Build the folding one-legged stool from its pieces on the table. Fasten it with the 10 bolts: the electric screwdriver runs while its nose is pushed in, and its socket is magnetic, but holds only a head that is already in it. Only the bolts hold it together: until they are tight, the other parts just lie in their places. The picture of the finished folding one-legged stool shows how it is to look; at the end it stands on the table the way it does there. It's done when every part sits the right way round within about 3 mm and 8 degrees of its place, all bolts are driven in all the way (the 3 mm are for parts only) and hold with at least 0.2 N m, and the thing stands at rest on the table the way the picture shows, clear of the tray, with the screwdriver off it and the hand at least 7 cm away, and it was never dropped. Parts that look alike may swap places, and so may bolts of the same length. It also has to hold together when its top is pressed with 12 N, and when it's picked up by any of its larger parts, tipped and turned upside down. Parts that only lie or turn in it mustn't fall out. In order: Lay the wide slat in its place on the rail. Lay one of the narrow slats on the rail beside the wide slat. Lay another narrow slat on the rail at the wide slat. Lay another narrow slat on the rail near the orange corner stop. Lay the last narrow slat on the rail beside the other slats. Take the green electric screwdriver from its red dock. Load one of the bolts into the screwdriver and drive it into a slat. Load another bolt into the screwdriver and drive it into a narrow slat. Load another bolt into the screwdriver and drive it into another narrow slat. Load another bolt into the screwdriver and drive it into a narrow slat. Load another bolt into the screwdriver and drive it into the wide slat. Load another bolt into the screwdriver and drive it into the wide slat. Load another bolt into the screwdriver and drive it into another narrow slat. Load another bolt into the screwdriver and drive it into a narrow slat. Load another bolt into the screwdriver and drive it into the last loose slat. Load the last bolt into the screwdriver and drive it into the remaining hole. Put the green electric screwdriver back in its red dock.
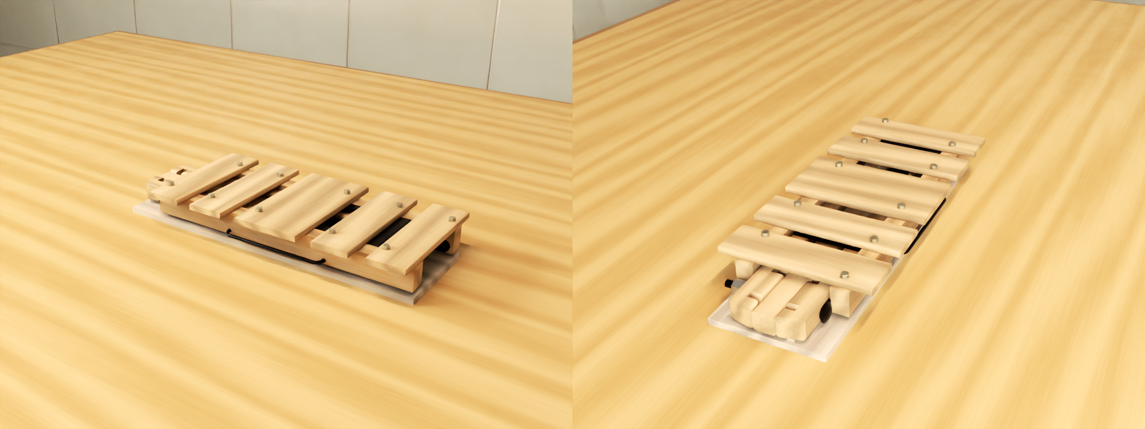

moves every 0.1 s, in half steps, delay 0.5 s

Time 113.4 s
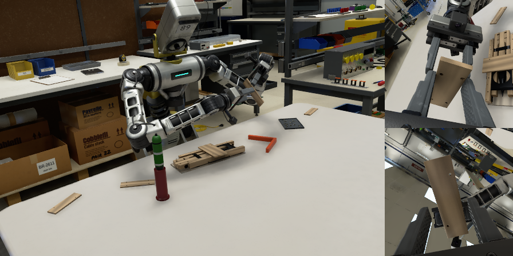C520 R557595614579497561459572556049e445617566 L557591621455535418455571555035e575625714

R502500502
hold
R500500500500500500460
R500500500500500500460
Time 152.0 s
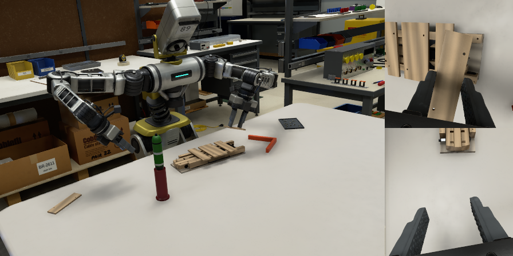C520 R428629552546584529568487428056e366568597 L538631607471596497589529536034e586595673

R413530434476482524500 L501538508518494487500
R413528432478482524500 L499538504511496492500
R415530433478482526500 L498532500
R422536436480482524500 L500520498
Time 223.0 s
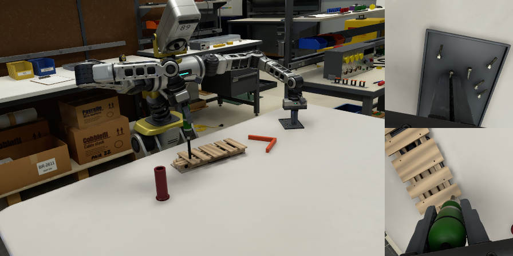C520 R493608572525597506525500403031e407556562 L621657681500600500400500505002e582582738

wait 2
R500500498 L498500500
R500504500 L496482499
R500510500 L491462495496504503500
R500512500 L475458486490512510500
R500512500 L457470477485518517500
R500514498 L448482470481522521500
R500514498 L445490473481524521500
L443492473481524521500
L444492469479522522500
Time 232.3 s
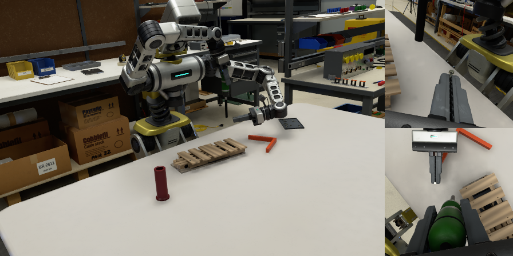C520 R539586637525597506526500403031e468527589 L540633643401516500500500600002e589598710

R500504500
R500502500
R500502500
R500502500
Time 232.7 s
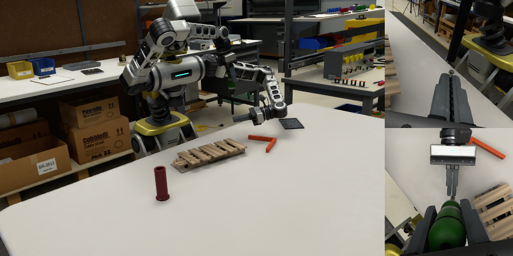C520 R543589643525597506526500403031e474527594 L540633643401516500500500600002e589598710

R500502500
R500502500
hold
hold
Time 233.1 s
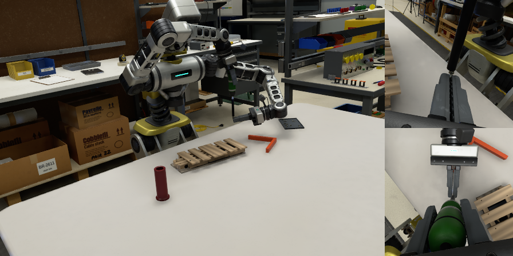C520 R543590644525597506526500403031e474527594 L541633643401516500500500600002e589598710

L500498500
hold
hold
hold
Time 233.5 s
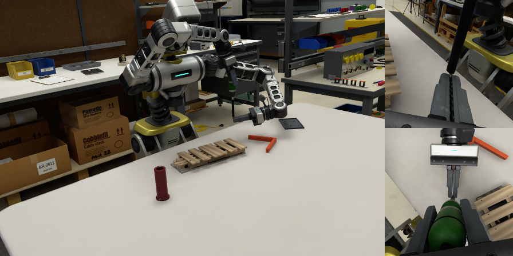C520 R543591644525597506526500403031e474527594 L541634643401516500500500600002e589598710

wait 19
R498500500
R498502502
R498502502
R498502502
R498502500500496502500
R498502502500482502500
R498502502500468500500
R500500500500462500500 L500498500500502502500
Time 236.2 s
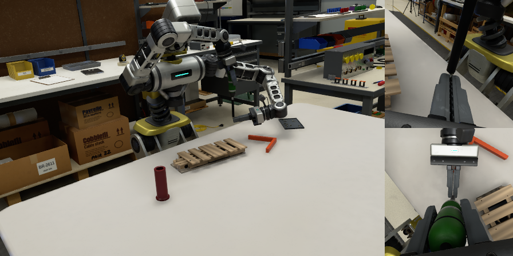C520 R543591644526596506526499403031e474527594 L540634643401516500500500600002e589598710

R502500500500460500500 L500498500
R502502500500460500500
R500500502500460500500
R500498502500462500500
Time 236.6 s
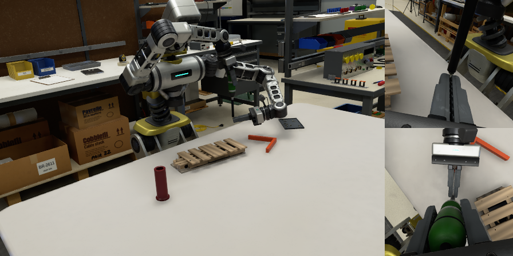C520 R543591644524597509537499407031e475529592 L540634643401516500500500600002e589598710

R498498500500462500500
R498498500500460498500
R498498500500460498500
R498498502498462498500
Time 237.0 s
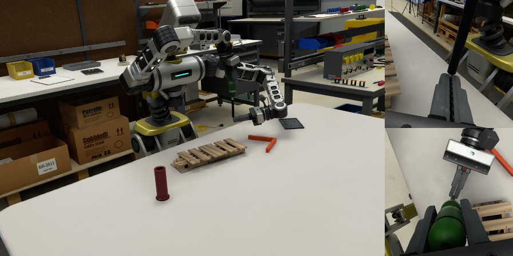C520 R543592645520597516563500422031e477535588 L541633643401516501501500600001e589598710

R496500503498462498500
R496498501500460500500
R498498500500460500500
R498498500500462500500
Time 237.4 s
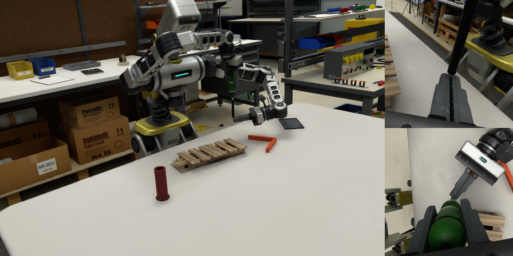C520 R542592645515597522582500443031e479540586 L541633643401515501501500600002e589598710

R498498502498462498500
R496498501500462498500e509508507
R498498498500468498500
R500498498500488500500
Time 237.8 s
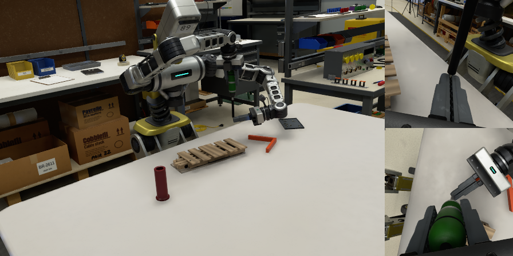C520 R542592645509597525594500466031e482544585 L541633643401515501501500600001e589598710

R502500498498504500500
hold
R500500500498500498500
hold
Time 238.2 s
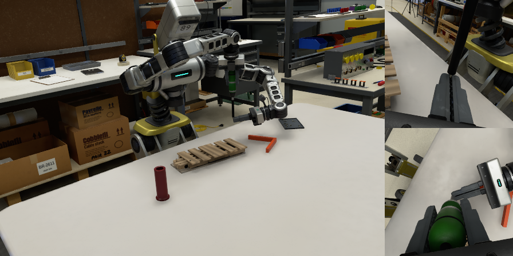C520 R541592645502597526600500493031e484547586 L541633643401515501501500600001e589598710

hold
hold
hold
hold
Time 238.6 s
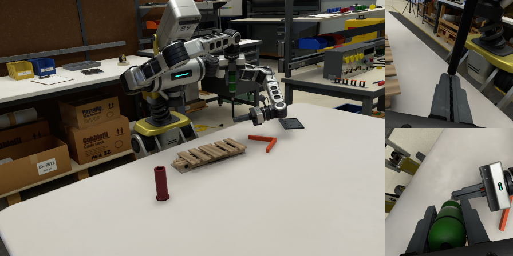C520 R541592645502597526600500494031e484547586 L541633643401516501501500600001e589598710

hold
hold
hold
hold
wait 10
